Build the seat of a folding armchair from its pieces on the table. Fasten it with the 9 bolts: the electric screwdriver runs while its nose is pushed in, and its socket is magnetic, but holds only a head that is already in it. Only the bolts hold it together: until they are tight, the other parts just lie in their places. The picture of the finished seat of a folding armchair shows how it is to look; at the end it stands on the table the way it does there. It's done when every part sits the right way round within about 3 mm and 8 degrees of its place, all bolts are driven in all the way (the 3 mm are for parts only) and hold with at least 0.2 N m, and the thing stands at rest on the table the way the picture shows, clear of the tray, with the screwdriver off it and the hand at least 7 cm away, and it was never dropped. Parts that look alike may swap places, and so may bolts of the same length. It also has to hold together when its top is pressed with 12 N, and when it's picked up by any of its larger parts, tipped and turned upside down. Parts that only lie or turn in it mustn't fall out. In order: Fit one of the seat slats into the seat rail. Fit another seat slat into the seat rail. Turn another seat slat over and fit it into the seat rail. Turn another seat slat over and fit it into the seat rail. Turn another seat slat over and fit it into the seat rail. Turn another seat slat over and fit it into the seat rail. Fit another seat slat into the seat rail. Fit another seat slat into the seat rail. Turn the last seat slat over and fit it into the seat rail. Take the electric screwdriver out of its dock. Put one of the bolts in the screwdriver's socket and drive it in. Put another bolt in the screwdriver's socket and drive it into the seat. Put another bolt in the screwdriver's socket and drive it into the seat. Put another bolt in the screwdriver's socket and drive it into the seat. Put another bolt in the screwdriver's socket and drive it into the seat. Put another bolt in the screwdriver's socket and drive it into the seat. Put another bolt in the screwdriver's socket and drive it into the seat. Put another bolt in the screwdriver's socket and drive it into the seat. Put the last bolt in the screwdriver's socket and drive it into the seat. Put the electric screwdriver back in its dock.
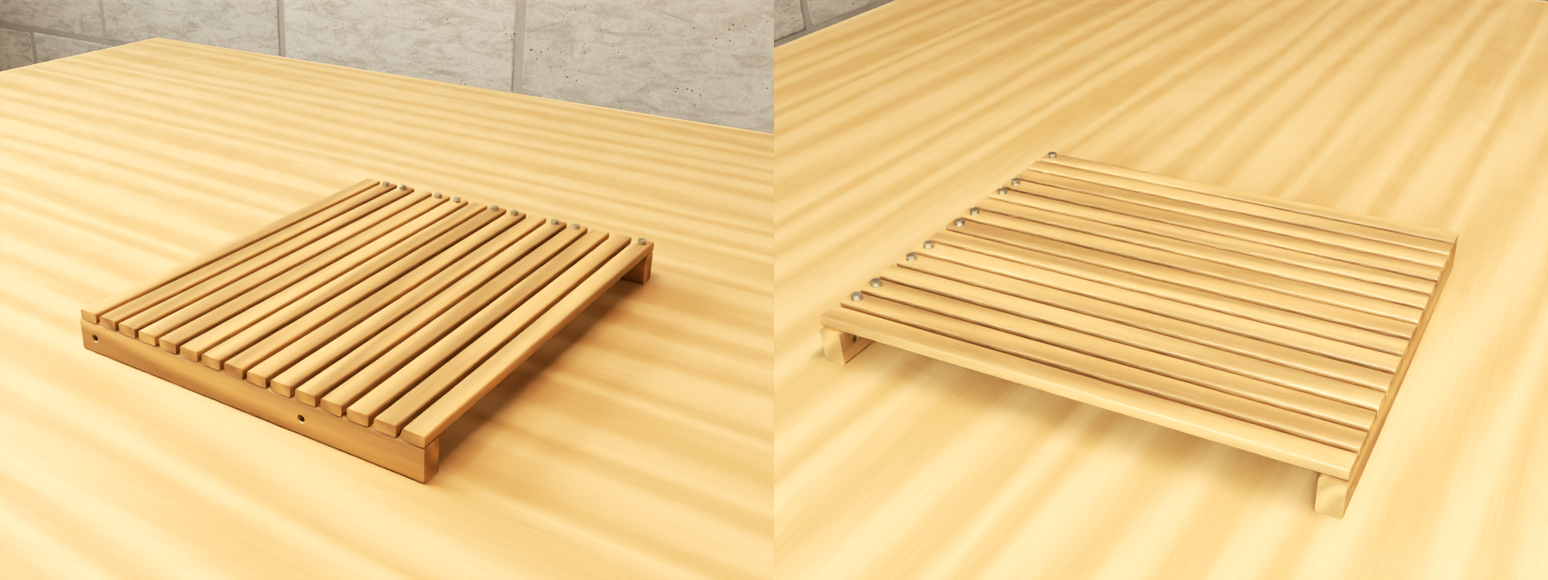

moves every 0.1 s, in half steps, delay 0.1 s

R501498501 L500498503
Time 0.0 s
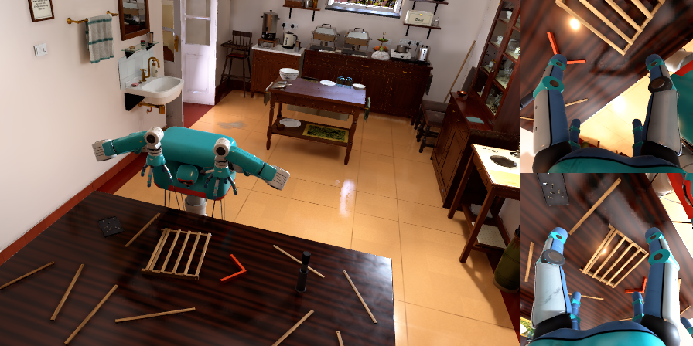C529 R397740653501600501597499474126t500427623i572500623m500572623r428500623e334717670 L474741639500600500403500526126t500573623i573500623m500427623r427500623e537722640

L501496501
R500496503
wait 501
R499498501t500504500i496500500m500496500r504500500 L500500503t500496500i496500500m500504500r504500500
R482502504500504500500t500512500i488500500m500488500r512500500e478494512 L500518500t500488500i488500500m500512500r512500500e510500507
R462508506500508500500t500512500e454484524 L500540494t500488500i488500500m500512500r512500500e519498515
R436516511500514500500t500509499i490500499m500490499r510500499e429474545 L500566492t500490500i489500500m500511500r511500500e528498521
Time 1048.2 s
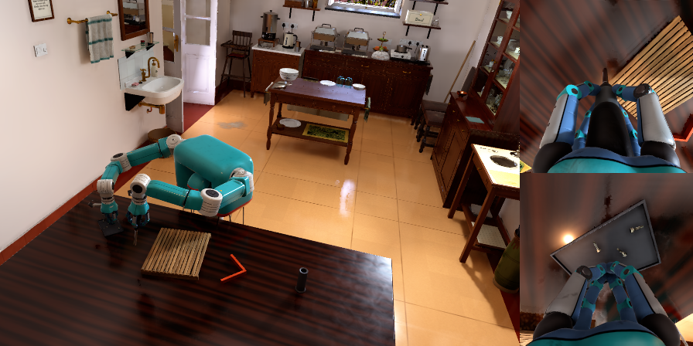C529 R333818665506600498566497575000t500494624i507500624m500505624r494500624e328771738 L386769603483598507511495599022t500520622i519500622m500484622r484500622e466733598

R481478507495520469500 L468504594512490527500t499477487m495528481
R481478507495522466500 L468506594512490527500t499477487m495528481
R481478507498522466500 L466508595512492527500t499477487m495528481
R483480505500520467500 L465508594512492527500t499477487m495528481e484516507
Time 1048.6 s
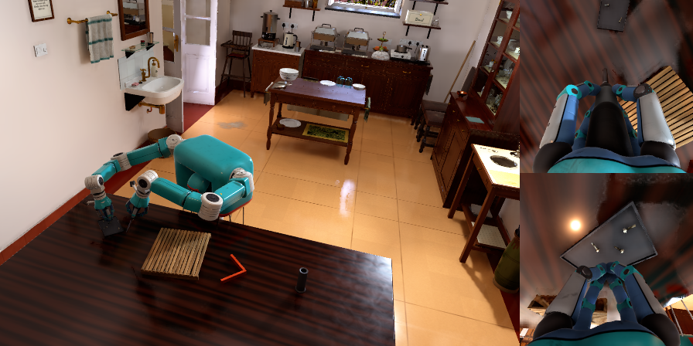C529 R330814665529596492575483564000t500494624i507500624m500505624r494500624e328771741 L378771623463592513505488599022t500520622i519500622m500484622r484500622e466738597

R486482502498516472500e504504496 L463510595512492527500t499477487m495528481
R490486504499512479500 L465508597512492527500t499477487m495527481
R496494504502506487500 L466512590512492524500t499477487m495527481
R497492500500502494500 L465510580511492523500t499477487m495528481
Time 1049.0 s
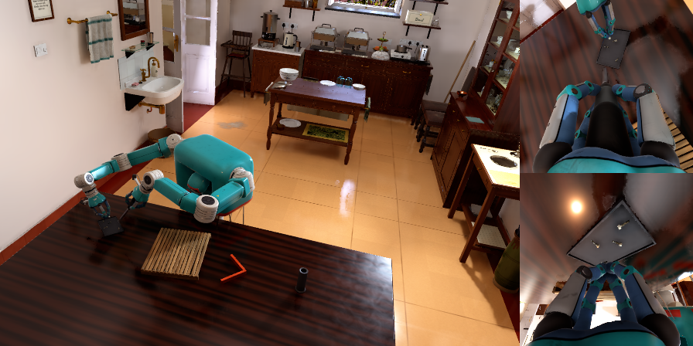C529 R327811666547587487577467555000t500494624i507500624m500505624r494500624e328772740 L369774644444581517502480598022t500520622i519500622m500484622r484500622e461743599

R501496501 L469516563509494519500t499477487m495528481
L471520536t499477487m495527481
L477518513t499477487m495527481
L490508504t499477487m495527481
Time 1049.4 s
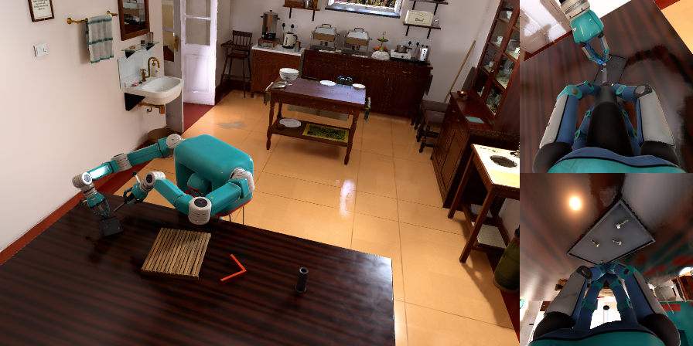C529 R326810666549586487576465554000t500494624i507500624m500505624r494500624e328772740 L361777657434572520501474597022t500520622i519500622m500484622r484500622e454748604

Lt499477487m495527481
L501496501t499477487m495527481
L501496501t499477487m495527481
Lt499477487m495527481
Lt499477487m495527481
Lt499477487m495527481
Lt499477487m495527481
Lt499477487m495527481
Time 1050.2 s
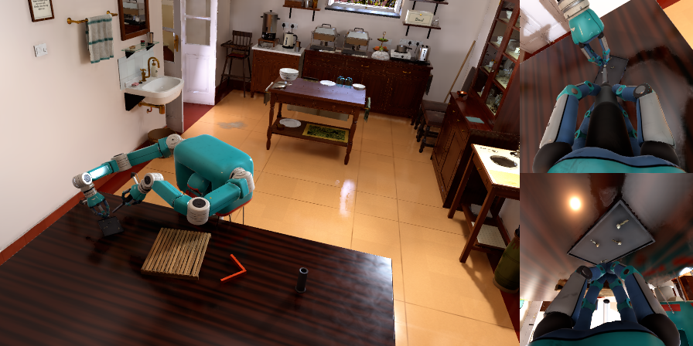C529 R326810666549586487576465554000t500494624i507500624m500505624r494500624e328772740 L360779657434572520501474597022t500520622i519500622m500484622r484500622e453749605

Lt499477487m495527481
Lt499477487m495527481
Lt499477487m495527481
Lt499477487m495527481
Lt499477487m495527481
Lt499477487m495527481
Lt499477487m495527481
Lt499477487m495527481
Lt499477487m495527481
Lt499477487m495527481
Lt499477487m495527481
Lt499477487m495527481
Lt499477487m495527481
Lt499477487m495527481
Lt499477487m495527481
Lt499477487m495527481
Lt499477487m495527481
Lt499477487m495527481
Lt499477487m495527481
Lt499477487m495527481
Lt499477486m495527481
L501496501499502501500t499477486m495527481
L500500500491510503500t499477487m495527481
L501502499484516504500t499477487m495527481
L501500499483518505500t499477487m495527481
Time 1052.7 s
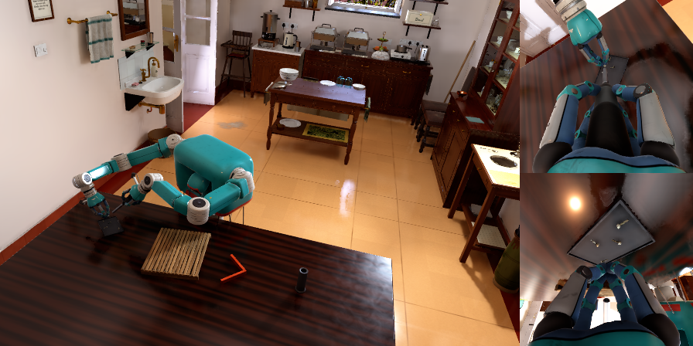C529 R326810666549586487576465554000t500494624i507500624m500505624r494500624e328772740 L359780657434572520506478597022t500520622i519500622m500484622r484500622e453749604

L500500500486516505500t499477486m495527481
Lt499477486m495527481
L500496500497502500500t499477487m495527481
Lt499477487m495527481
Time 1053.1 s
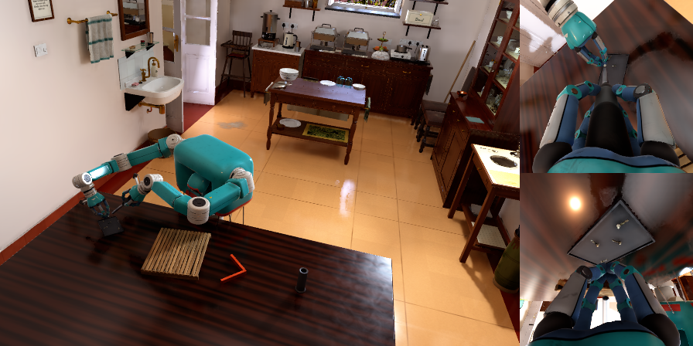C529 R326810666549586487576465554000t500494624i507500624m500505624r494500624e328772740 L359780657434572520515487598022t500520622i519500622m500484622r484500622e453748604

Lt499477487m495527481
Lt499477487m495527481
Lt499477487m495527481
Lt499477487m495527481
Lt499477487i467500475m495527481
Lt499477487m495527481
Lt499477487m495527481
Lt499477487m495527482
Lt499477487m495527482
Lt499477487m495527482
Lt499477487m495527481
Lt499477487m495527481
Lt499477487m495527482
Lt499477487m495527482
Lt499477487m495527482
Lt499477487m495527482
Lt499477487m495527482
Lt499477487m495527482
Lt499477487m495527482
Lt499477487m495527482
Lt499477487m495527482
Lt499477487m495527482
Lt499477487m495527482
Lt499477487m495527482
Lt499477487m495527482
Lt499477487m495527482
Lt499477487m495527482
Lt499477487m495527482
Lt499477487m495527482
Lt499477487m495527482
L496502504t499477487m495527482
L486512508t499477487m495527482
